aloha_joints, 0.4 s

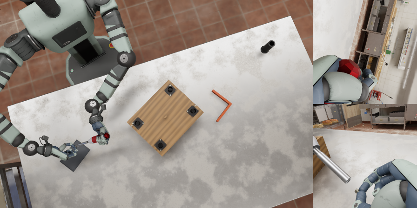R joints 123 55 10 87 -29 -25 -10, 557 -289 140, -1 83 -56, 100 -1 -4, 0, tips 15 33 90, 16 44 92, 5 37 56, -9 35 49. L joints 78 -6 72 69 -43 59 41, 634 -155 271, 64 -44 63, -75 -17 64, 0, tips 30 -54 86, 16 -29 60, 4 -28 59, -7 -25 56. Torso joints 670. Base. Camera 764 57 1418, -13 8 -99, 55 83 0
[1.354, -0.096, 1.250, 1.206, -0.750, 1.021, 0.724, 0.00, 0.030, -0.054, 0.086, 0.016, -0.029, 0.060, 0.004, -0.028, 0.059, -0.007, -0.025, 0.056, 2.147, 0.957, 0.172, 1.525, -0.512, -0.444, -0.172, 0.00, 0.015, 0.033, 0.090, 0.016, 0.044, 0.092, 0.005, 0.037, 0.056, -0.009, 0.035, 0.049, 0.670, 0.000, 0.000, 0.000]

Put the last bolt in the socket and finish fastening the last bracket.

[1.354, -0.095, 1.255, 1.210, -0.746, 1.023, 0.724, 0.00, 0.028, -0.055, 0.085, 0.018, -0.038, 0.047, 0.005, -0.038, 0.049, -0.008, -0.035, 0.044, 1.928, 1.032, 0.359, 1.415, -0.669, -0.540, -0.036, 0.00, 0.015, 0.036, 0.089, 0.016, 0.041, 0.091, 0.005, 0.037, 0.056, -0.009, 0.035, 0.049, 0.670, 0.000, 0.000, 0.000]
